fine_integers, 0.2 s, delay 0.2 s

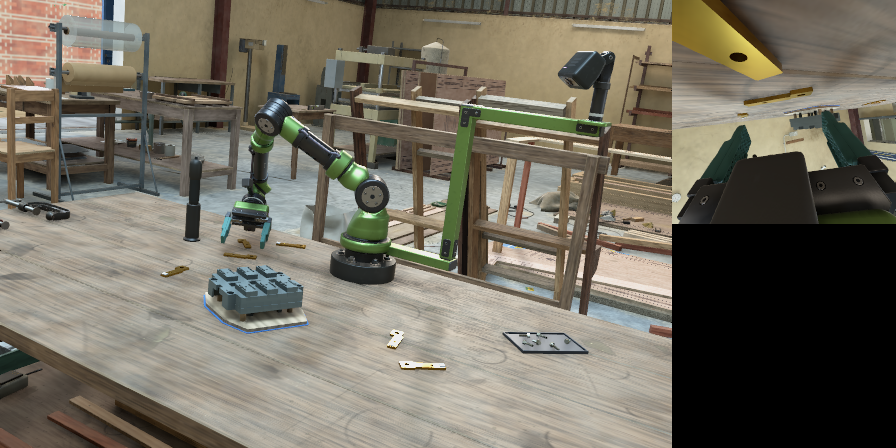R 136 -293 48, 76 42 -50, -50 86 -3, 94. Camera 1481 820 532, -83 -51 -23, -54 83 10
13568,-29323,4791,-5670,20315,2858,9400

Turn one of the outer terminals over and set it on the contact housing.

13661,-29424,4263,-5668,20295,2878,9400
